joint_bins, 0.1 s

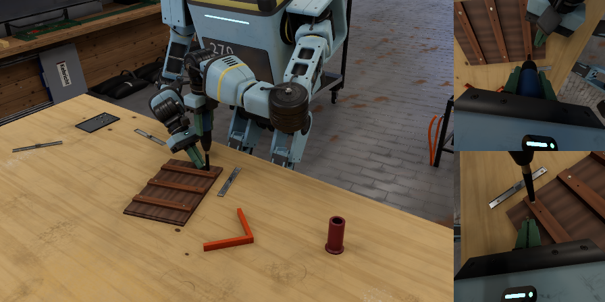R joints 19 22 -40 117 -134 67 -42, 298 4 25, 7 71 -70, 100 -9 0, 2. L joints 87 23 -82 125 74 -101 9, 319 51 177, 0 0 -100, -100 0 0, 35. Torso joints 469. Base. Camera 1262 930 836, -66 -56 -50, -63 78 -3

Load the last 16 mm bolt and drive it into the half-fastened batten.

128 128 128 129 128 129 129 0 130 128 127 127 130 129 128 1 129 128 128 128
